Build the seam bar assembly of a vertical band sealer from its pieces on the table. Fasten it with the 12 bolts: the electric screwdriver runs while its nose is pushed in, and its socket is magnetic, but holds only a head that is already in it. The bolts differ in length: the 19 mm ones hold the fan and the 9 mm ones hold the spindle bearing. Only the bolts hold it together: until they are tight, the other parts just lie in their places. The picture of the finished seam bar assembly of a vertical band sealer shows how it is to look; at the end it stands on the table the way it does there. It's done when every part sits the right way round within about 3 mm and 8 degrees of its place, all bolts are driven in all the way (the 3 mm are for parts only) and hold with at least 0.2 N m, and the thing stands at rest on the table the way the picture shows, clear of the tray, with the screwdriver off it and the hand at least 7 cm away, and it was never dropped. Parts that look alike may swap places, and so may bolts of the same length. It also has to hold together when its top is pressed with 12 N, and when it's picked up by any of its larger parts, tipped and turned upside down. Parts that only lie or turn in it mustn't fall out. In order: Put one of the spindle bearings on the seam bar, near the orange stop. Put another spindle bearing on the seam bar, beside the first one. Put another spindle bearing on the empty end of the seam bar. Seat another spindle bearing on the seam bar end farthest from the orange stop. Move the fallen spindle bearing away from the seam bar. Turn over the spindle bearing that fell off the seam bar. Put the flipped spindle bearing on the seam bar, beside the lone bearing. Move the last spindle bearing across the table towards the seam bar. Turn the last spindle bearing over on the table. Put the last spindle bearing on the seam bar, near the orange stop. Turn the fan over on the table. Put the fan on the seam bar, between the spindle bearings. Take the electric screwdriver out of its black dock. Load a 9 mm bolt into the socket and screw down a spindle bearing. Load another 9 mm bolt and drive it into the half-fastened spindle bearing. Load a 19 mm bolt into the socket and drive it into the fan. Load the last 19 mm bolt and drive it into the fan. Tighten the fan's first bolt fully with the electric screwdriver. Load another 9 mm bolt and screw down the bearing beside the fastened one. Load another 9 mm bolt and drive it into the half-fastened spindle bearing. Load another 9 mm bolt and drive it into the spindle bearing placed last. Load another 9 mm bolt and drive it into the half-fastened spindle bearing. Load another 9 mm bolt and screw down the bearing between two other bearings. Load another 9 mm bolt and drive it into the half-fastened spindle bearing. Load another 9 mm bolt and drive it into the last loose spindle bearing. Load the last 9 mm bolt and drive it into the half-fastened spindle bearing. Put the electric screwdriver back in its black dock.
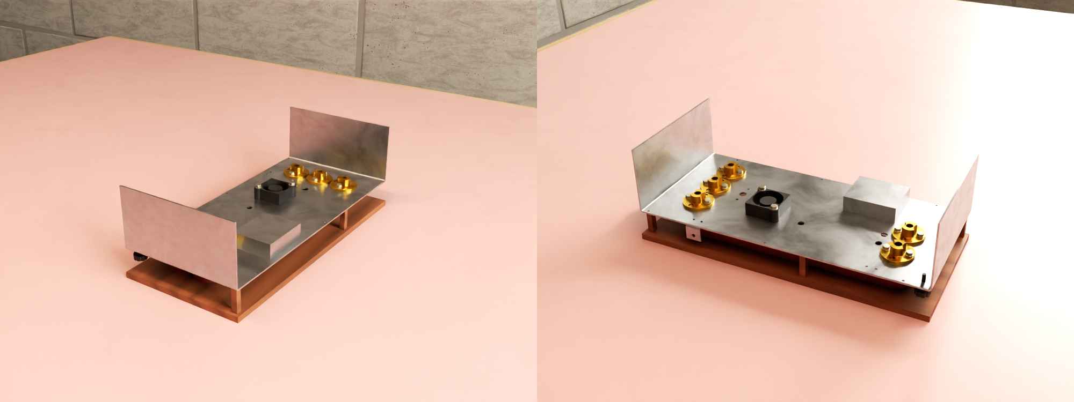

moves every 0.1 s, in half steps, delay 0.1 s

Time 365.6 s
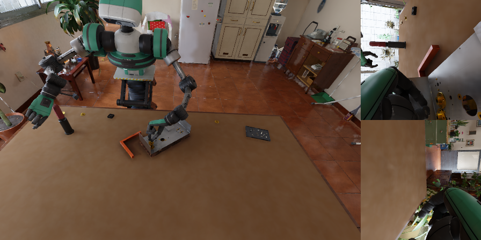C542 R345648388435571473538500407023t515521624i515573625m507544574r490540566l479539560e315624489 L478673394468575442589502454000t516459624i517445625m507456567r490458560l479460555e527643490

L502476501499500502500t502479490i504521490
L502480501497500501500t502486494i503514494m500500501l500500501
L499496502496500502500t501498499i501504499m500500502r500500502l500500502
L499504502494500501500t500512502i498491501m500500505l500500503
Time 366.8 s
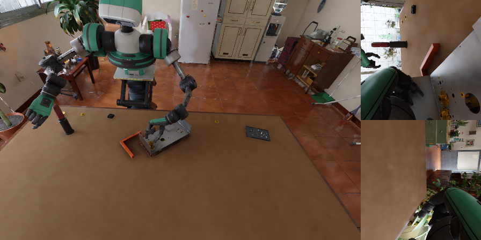C542 R345648388435571473538500407023t515521624i515573625m507544574r490540566l479539560e315624489 L478672394467571437589501454023t515479624i515427625m507456574r490459565l479461559e527643492

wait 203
L500494500
L500482500
L502476494500504500500t500495500i500504500
L504484486502512504500i500505500
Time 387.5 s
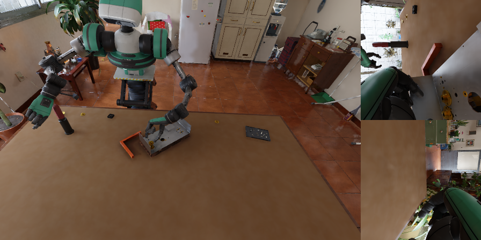C542 R345648388435571473538500407023t515521624i515573625m507544574r490540566l479539560e315624489 L478670394467571437589501454024t515480624i515427625m507456574r490460566l479461560e528643491

L507496478504520505500t500495500i500505500
L509506475506524506500t500496500i500505500
L507512478504520505500t500497500i500505500
L503522488503512502500t500499500i500501500
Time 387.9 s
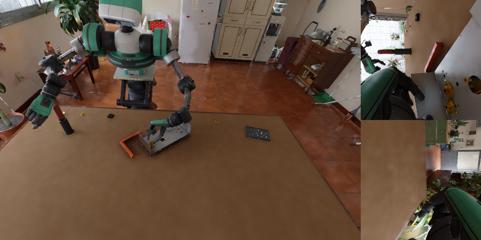C542 R345648388435571473538500407023t515521624i515573625m507544574r490540566l479539560e315624489 L479669391458571443583504444015t515474624i515432625m507456574r490460566l479461560e524640484

L501524496500504500500t500494499i500506499
L500516500t501487497i502513496m500500497r500500497l500500498
Lt501483495i502517494
Lt499504501i499495501m499501501r500500501l500500501
